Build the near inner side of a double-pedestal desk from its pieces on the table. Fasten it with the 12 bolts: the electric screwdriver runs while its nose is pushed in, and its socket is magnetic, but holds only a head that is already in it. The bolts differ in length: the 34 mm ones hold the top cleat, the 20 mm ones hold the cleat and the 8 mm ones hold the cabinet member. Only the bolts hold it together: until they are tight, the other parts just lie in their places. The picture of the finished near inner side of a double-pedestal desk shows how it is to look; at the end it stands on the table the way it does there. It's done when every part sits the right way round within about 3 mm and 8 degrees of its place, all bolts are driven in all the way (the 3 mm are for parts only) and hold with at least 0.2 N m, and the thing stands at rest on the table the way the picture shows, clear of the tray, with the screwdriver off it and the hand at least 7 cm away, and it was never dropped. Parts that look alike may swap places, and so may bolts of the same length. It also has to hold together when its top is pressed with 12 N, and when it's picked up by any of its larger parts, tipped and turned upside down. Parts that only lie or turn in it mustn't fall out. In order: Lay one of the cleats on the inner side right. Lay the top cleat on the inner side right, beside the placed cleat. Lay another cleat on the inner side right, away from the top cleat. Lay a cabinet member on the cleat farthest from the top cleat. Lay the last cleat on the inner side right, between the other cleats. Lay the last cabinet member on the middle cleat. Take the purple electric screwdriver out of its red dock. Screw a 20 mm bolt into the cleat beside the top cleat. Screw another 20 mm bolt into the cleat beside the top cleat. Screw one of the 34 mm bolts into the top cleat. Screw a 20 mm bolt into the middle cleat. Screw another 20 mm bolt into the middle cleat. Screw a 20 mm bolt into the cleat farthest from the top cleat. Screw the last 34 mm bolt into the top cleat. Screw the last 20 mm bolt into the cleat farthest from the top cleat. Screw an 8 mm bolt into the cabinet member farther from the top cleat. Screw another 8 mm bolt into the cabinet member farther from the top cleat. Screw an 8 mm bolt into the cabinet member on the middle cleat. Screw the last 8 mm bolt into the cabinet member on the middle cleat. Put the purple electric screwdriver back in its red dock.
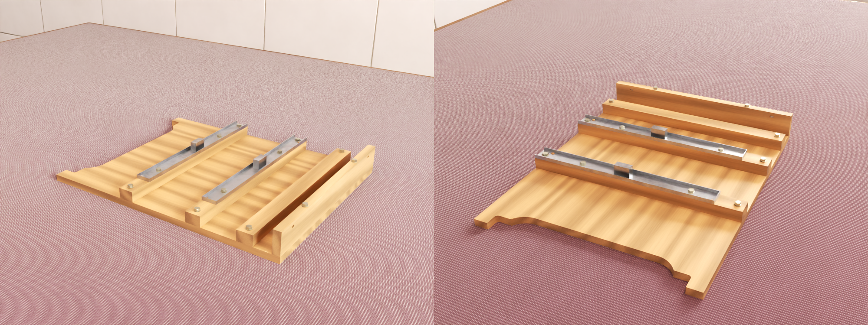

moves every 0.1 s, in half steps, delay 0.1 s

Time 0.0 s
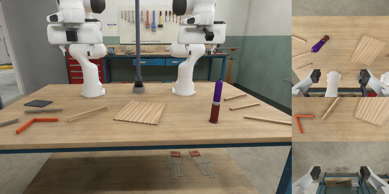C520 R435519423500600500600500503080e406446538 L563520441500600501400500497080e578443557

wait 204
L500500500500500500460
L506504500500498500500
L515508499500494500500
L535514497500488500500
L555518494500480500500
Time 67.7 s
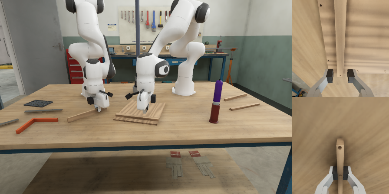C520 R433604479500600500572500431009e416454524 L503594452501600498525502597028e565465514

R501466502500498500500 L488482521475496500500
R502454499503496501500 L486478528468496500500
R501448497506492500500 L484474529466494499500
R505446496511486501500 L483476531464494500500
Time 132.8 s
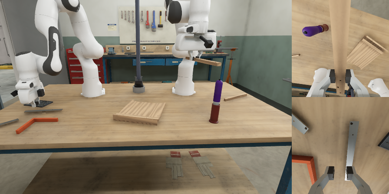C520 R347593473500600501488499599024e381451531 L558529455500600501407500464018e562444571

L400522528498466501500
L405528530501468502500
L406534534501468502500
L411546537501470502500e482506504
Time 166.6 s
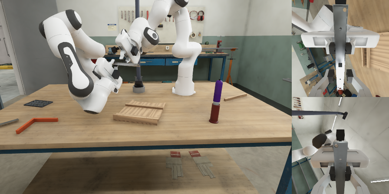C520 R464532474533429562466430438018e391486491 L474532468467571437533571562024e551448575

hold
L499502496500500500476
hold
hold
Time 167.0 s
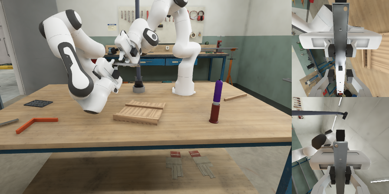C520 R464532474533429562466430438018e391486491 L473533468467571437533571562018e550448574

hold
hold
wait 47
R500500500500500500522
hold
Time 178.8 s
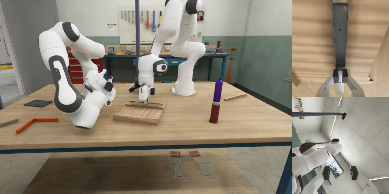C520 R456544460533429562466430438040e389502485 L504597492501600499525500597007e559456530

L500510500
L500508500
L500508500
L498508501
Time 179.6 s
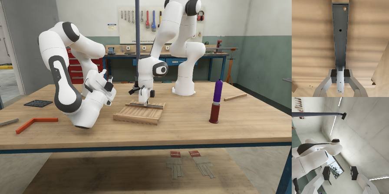C520 R456544460533429562466430438040e389502485 L504601491501600500525499597017e558458527

hold
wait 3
L500498500500500500513
L500494500
L500490500
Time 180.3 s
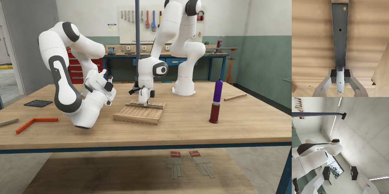C520 R456544460533429562466430438040e389502485 L504601491501600500525499597017e558458527

L500480500
L500470500
L500462500
L500460500
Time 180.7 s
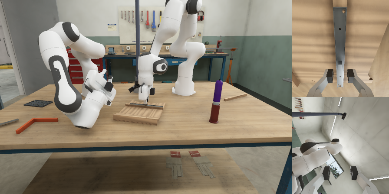C520 R456544460533429562466430438040e389502485 L504596491501600500525499597028e560455530

L500468500
L500478500
hold
hold
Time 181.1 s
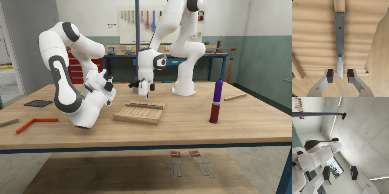C520 R456544460533429562466430438040e389502485 L504590491501600500525499597028e563452536

L500500500
hold
hold
Le506502494
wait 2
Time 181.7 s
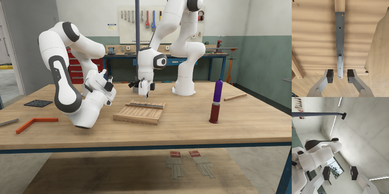C520 R456544460533429562466430438040e389502485 L504590491501600500525499597028e563451536

hold
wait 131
L500500500500500500512
L508500499
L519498500500498500500
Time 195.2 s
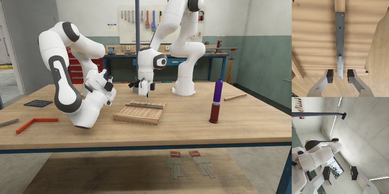C520 R456544460533429562466430438040e389502485 L505590491501600500525499597029e564451535

L541494497500494500500
L561492492500490500500
L583490489500488500500
L597488486500486500500
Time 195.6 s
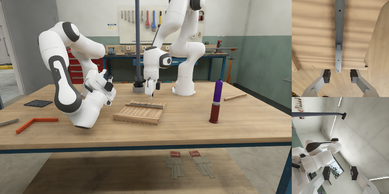C520 R456544460533429562466430438040e389502485 L517588490501600500520499598040e567449540

L603486486500486500500
L606488487500486500500
L607492491500486500500
L606492495501486497500
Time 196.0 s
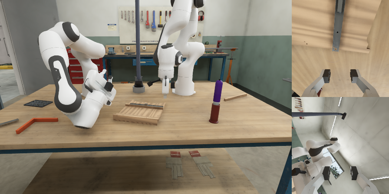C520 R456544460533429562466430438040e389502485 L536586488500600500511500599040e571446547

L605492498501488497500
L605492498499488498500
L606494502499488498500
L606496506499488498500
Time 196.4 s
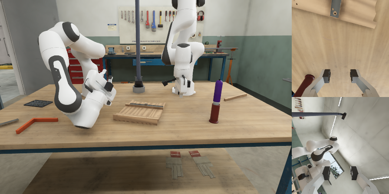C520 R456544460533429562466430438040e389502485 L561584488500600500501500600040e574444555

L606498508501490497500
L607502510501490497500
L605500511500490500500
L606500514500490500500
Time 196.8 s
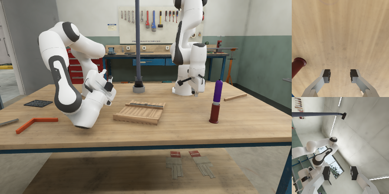C520 R456544460533429562466430438040e389502485 L580584489500600501495499600040e577443557

L606498514499488498500
L604500515501488497500
L604502519501490497500
L603504524501490497500
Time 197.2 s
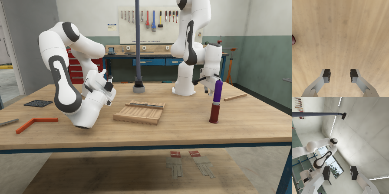C520 R456544460533429562466430438040e389502485 L604584493500600501487499599040e583443558

L605504528499488498500
L603502530500488500500
L604502532500490500500
L604504532501490497500
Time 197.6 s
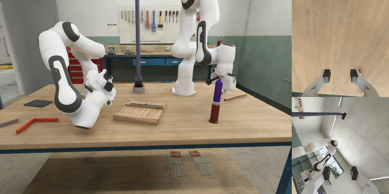C520 R456544460533429562466430438040e389502485 L623585499499600500480500598040e587443557

L603506535501488497500
L603506535501488497500
L600506538500488500500
L598508540500488500500
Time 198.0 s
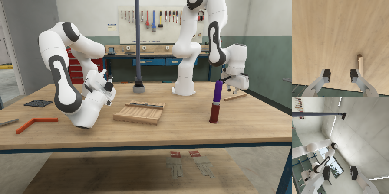C520 R456544460533429562466430438040e389502485 L644586506500600501472499596040e594445555

L600512544501486497500
L598518547501486497500
L596520545499484498500
L591520545499484498500
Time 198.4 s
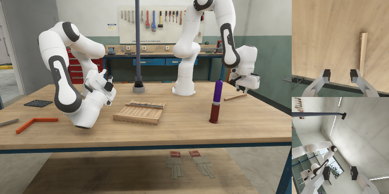C520 R456544460533429562466430438040e389502485 L664589515499600500463500593040e603448551

L584522543501486497500
L577522541502488499500
L560516532502490499500
L539510521499492498500
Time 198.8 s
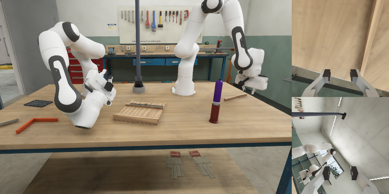C520 R456544460533429562466430438040e389502485 L682593525499600501454499589040e615453547

L520504508
hold
hold
hold
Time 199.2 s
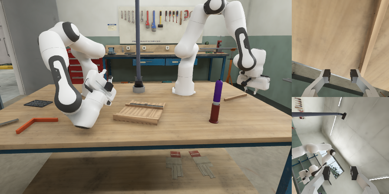C520 R456544460533429562466430438040e389502485 L685594526500600500452500588040e617454547

hold
L500500500
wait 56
L499500503500500500489
L497502510
L496506520
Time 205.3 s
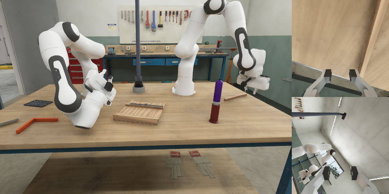C520 R456544460533429562466430438040e389502485 L684594527500600500452500588029e617454547

L493512534
L490516546
L487520555500502500500
L488524557
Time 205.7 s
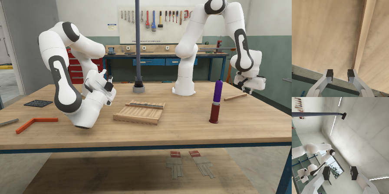C520 R456544460533429562466430438040e389502485 L683597536500600500453500588029e618454550

L489528548
L493528534
L494528521
L497526510
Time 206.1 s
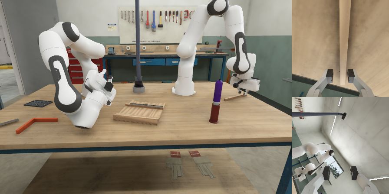C520 R456544460533429562466430438040e389502485 L681603543500600500453500588029e623457551

L501522502
L500518500
hold
L500506500500500500471
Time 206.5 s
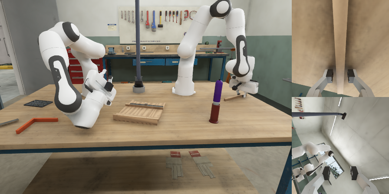C520 R456544460533429562466430438040e389502485 L681606544500600500453500588029e626459551

hold
hold
hold
hold
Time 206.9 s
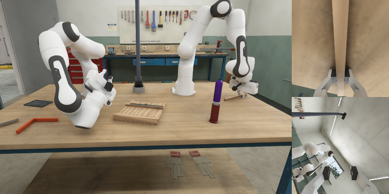C520 R456544460533429562466430438040e389502485 L681607544500600500453500588013e627460551

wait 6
Le509498539
hold
hold
L499500498
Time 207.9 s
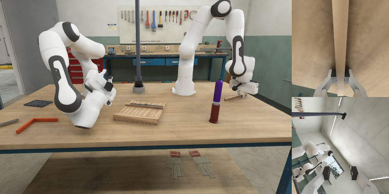C520 R456544460533429562466430438040e389502485 L681607543500600500453500588013e628459555

R500500500 L501500502500500500500
hold
hold
hold
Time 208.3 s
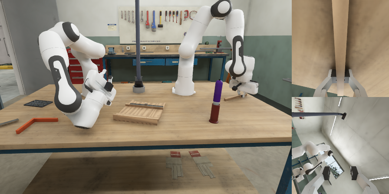C520 R456544460533429562466430438040e389502485 L681607544500600500453500588013e628459555

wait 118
R503500501499500503495 L497498499
R509504501497500503500 L497494499
R522508501491500505500 L500486500
R537514502484500508500 L502476499
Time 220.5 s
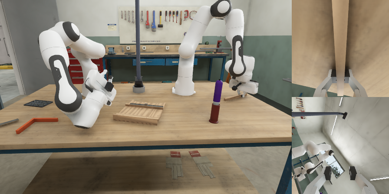C520 R458545460535432564468427440035e390501485 L681605544500600500453500588013e627458556

R549516502477500512500 L499464496
R558520501472500516500 L494452489500502500500
R565524503468500517500 L487442479501504502500
R566526503468500517500 L476436466499506503500
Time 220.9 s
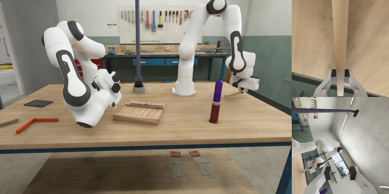C520 R470549461541449576476414455035e397499485 L679596542500600500454500589013e618452557

R567526505468500517500 L469432453499508503500
R567526505467500520500 L462430443499510503500
R567526505467500520500 L455430437499512503500
R565526503466500518500 L450428439497512503500
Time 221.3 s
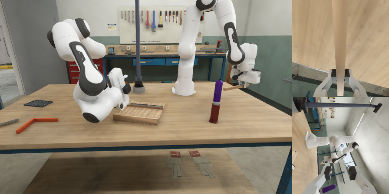C520 R482554461545471585486404474035e403497486 L673583532500600500459500591013e606447559

R562526508470500517500 L448428442497512503500
R560522515474502515500 L445428443499512503500
R553516524479502512500 L443430443499512503500
R543508532486500507500 L441432444499514503500
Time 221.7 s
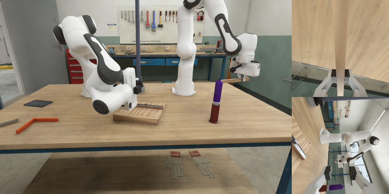C520 R495560463547494588497400494035e411492489 L662569520499600499467501594013e588443565

R532504531491500505500 L440436442499514503500
R519502525 L439442438499514503500e440504523
R510500516 L436450435499516504500
R504500507 L431458435499518504500
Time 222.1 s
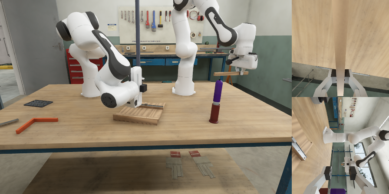C520 R501560469547500588500400500035e414487491 L649556508498600498477501597013e573442571

L425462435499516504500
L420464434499516503500
L419464437499518503500
L417462442499518503500
